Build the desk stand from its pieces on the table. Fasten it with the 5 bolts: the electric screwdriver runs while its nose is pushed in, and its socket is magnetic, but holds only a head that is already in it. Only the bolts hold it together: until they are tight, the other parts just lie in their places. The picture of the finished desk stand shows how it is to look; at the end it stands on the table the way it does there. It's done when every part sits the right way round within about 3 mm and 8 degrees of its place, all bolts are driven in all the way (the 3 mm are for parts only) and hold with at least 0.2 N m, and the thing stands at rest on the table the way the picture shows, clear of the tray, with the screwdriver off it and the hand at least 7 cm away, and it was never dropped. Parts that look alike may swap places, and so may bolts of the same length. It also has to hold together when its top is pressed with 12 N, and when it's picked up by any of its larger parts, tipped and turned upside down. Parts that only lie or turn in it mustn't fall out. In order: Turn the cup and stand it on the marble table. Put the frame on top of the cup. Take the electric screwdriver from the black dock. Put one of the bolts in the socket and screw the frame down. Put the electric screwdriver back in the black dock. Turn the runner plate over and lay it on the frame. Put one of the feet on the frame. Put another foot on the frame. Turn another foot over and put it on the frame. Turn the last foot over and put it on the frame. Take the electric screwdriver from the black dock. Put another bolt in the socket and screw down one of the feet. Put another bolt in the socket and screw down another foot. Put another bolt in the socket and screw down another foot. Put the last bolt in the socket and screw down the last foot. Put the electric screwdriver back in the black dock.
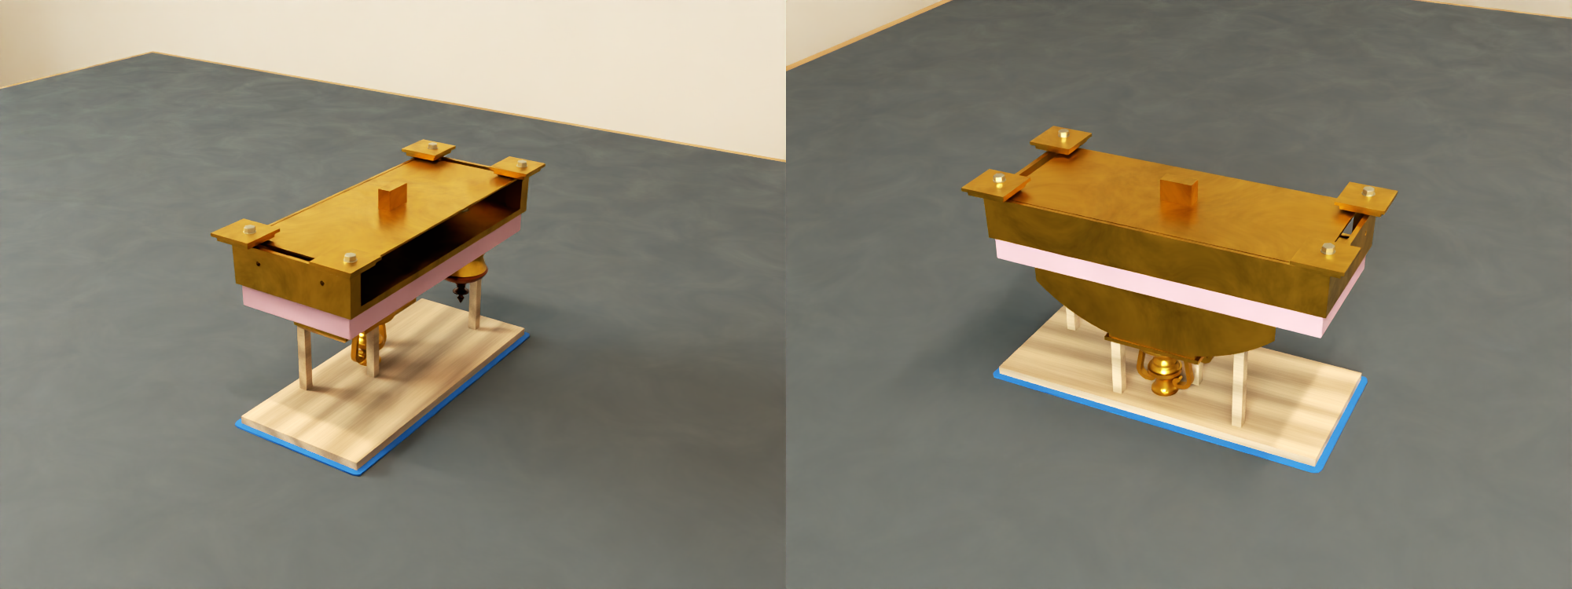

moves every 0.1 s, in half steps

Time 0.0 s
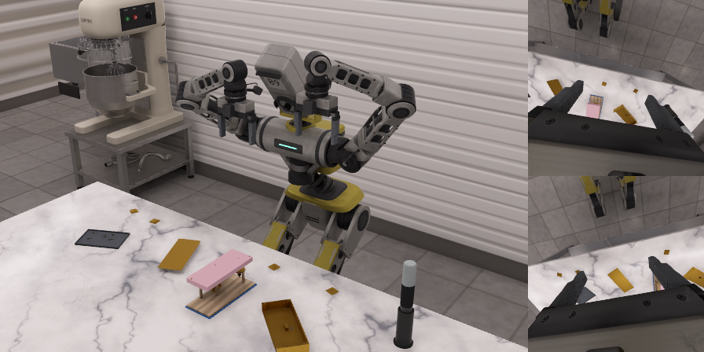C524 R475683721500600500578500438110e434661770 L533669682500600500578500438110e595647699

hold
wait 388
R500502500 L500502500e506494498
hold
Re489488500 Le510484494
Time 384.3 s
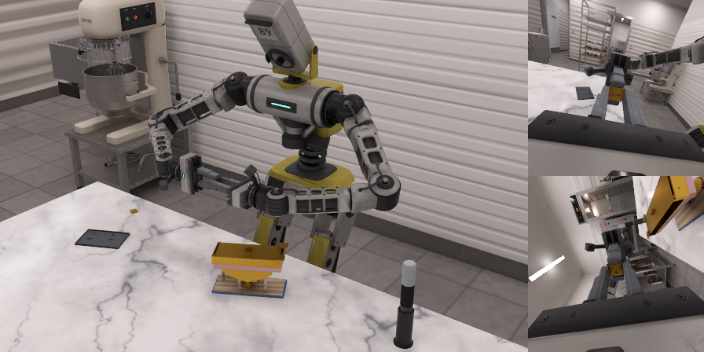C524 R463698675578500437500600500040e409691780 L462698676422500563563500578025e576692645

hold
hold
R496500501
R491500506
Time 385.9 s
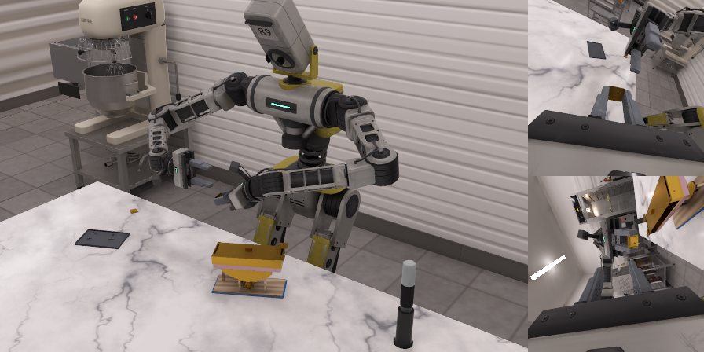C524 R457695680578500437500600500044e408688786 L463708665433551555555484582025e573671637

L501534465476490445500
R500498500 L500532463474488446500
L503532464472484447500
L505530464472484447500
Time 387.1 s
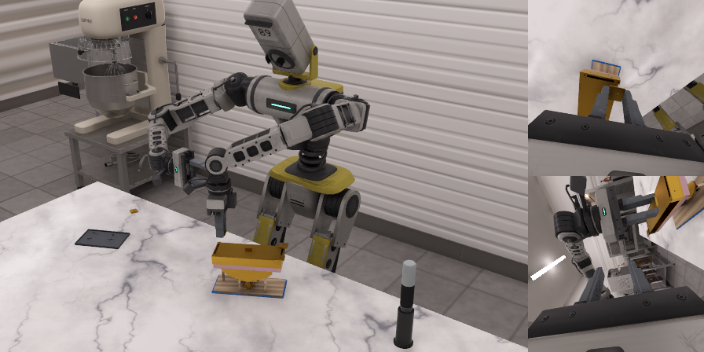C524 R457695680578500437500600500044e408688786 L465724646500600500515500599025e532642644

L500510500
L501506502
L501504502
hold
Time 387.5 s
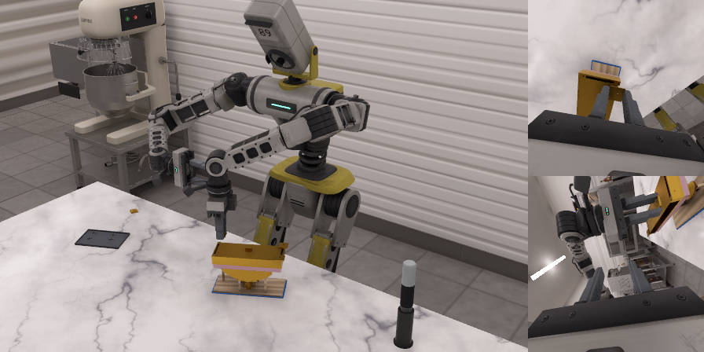C524 R457695680578500437500600500044e408688786 L465726646500600500515500599025e532643644

hold
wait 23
L496504501
L490514502
L488520503
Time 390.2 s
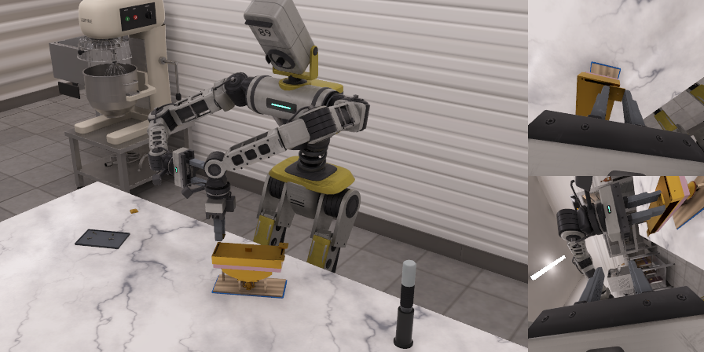C524 R457695680578500437500600500044e408688786 L464727646500600500515500599025e531644644

L493520503499502503500
L496516500
L499512498
L499508498
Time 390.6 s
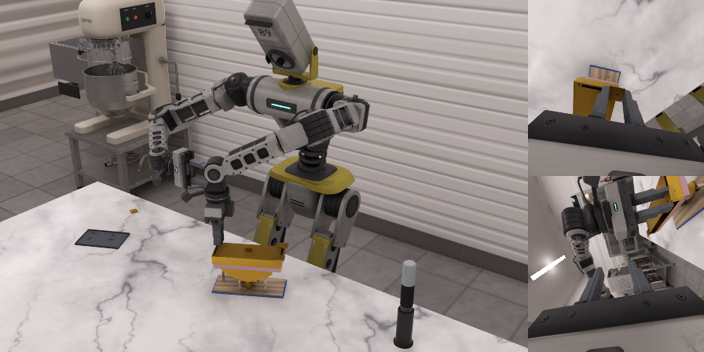C524 R457695680578500437500600500044e408688786 L463731646499600500516501599025e530646644

L500504500
L500502500
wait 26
L500502500500500500517
hold
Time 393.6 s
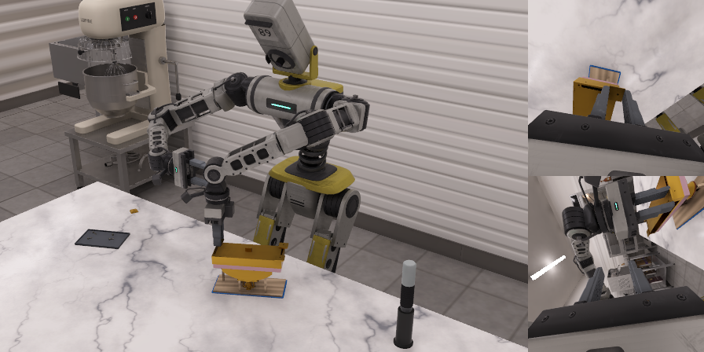C524 R457695680578500437500600500044e408688786 L463731646499600500516501599034e530646644

hold
hold
hold
R494506507500500504500 L500492500
R486512514500500511500 L500480500
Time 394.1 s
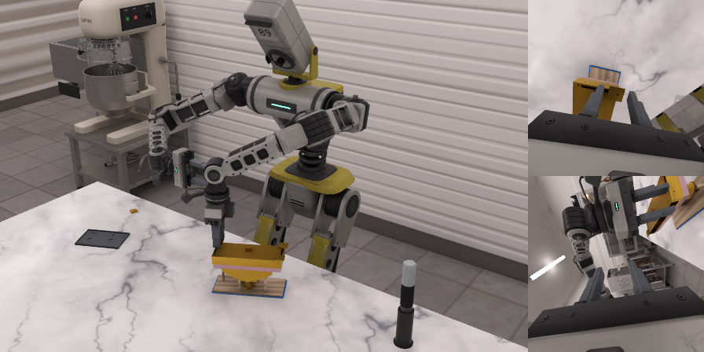C524 R456696680578501437499600500044e407688786 L463731646499600500516501599042e530646644

R471522529503500523500 L500466500
R457534543503498535500 L500458500
R444544555503496544500 L498460501
R437550564504492548500e497452546 L501472502
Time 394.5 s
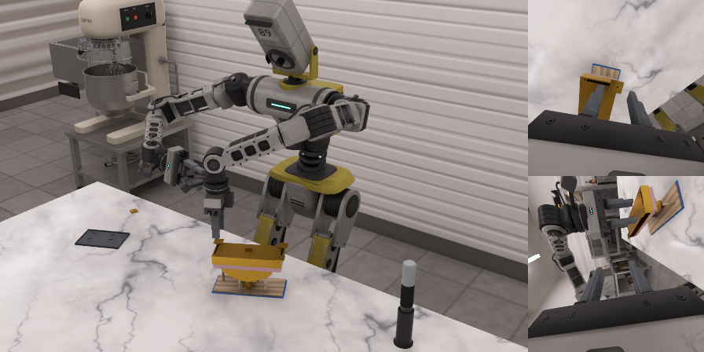C524 R448703689576520438475597501044e406681794 L463723646499600499516501599042e531642644

R434550565505490550500 L500482500
R432548566505488550500 L500490500
R432548568507488549500 L500496500
R431548569507486549500
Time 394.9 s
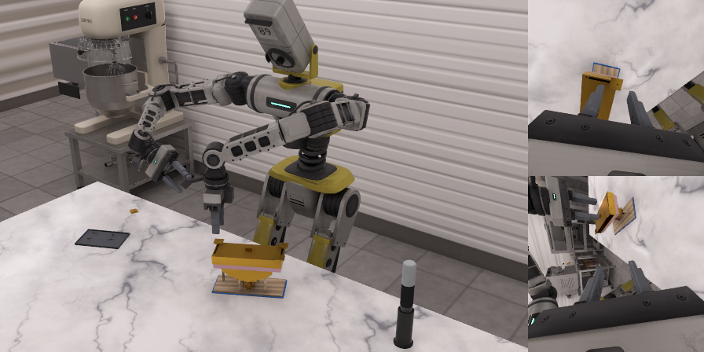C524 R433713703568550445442581501044e407672804 L463720646499600500516501599042e532640644

R431550569509482548500 L500498500
R431550569510480546500
R431548569512480545500
R429548570512478545500
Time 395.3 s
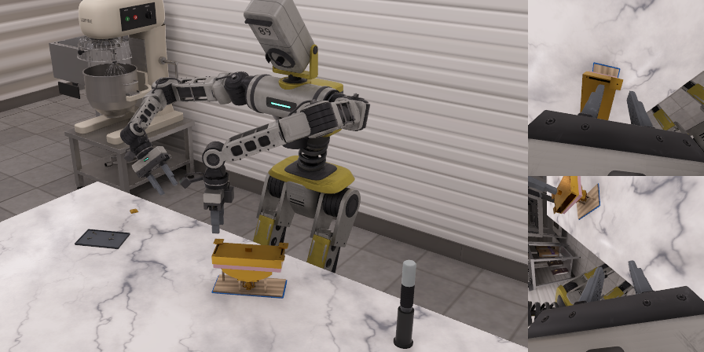C524 R418724718552574458417556496044e408668810 L463720646499600500516501599042e532640645

R428546568513476544500
R430548567515474543500
R429548570516474541500
R428548574518474540500
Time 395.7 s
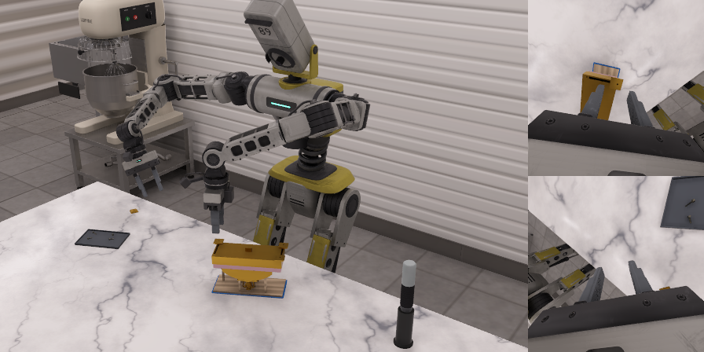C524 R402734733532591475406528483044e410667813 L463720646499600500516501599042e532640645

R428544572520474539500
R430540571521472537500
R437538562520474533500
R444538555517478527500
